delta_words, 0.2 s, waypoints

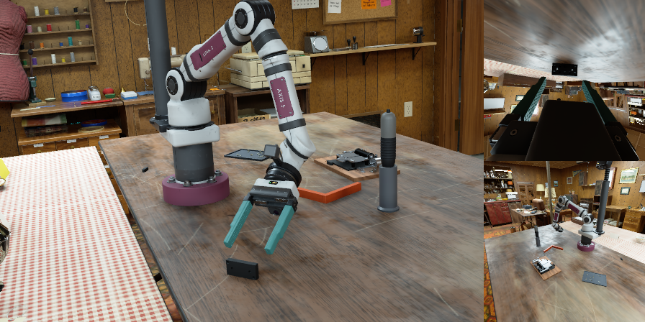R -13 399 967, -44 52 -73, 85 -2 -53, 74. Camera 450, -2 25 97, 100 7 0

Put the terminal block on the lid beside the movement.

R left 1 up 2 near 1 tipaway 1 cw 4 tipright 5 close 38
